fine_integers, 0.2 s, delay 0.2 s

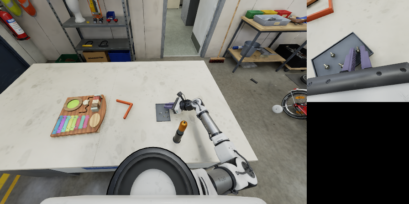R 730 -95 21, 36 76 -54, 90 -43 0, 14. Base. Head 0 52. Camera 245 0 685, 62 0 -79, 0 -100 0
73037,-9490,2077,-20133,-12639,-11045,1353,0,0,0,-6,9070

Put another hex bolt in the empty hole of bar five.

73106,-9207,2152,-20103,-12670,-11030,1895,7,17,1,-21,9071
